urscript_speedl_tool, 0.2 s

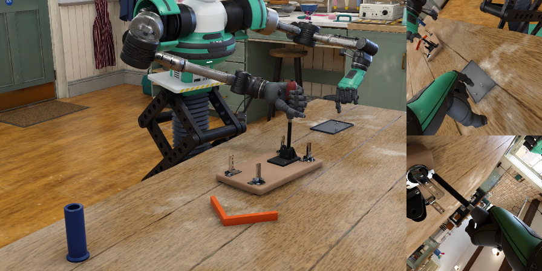R 288 426 1545, 47 10 -87, 85 22 49, 0, tips 35 63 103, 20 36 70, 5 35 70, -9 30 67, -21 29 65. L 527 525 1964, 15 98 10, 80 -18 57, 51, tips 15 -2 125, 15 -92 125, 6 -43 74, -10 -41 66, -21 -39 60. Base. Camera 594, 0 31 95, 100 1 0

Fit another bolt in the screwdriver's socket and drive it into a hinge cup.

speedl(in_tool([0.006, 0.002, 0.003, 0.00, -0.01, 0.00]), a=5) # right
rq_move(255) # right
set_thumb([0.000, 0.000, 0.000]) # right
set_index([0.000, 0.000, 0.000]) # right
set_middle([0.000, 0.000, 0.000]) # right
set_ring([0.000, 0.000, 0.000]) # right
set_little([0.005, -0.001, 0.004]) # right
speedl(in_tool([0.000, 0.000, 0.000, 0.00, 0.00, 0.00]), a=5) # left
rq_move(119) # left
set_thumb([0.000, 0.000, 0.000]) # left
set_index([0.000, 0.000, 0.000]) # left
set_middle([0.000, 0.000, 0.000]) # left
set_ring([0.000, 0.000, 0.000]) # left
set_little([0.000, 0.000, 0.000]) # left
set_base([0.000, 0.000, 0.00])
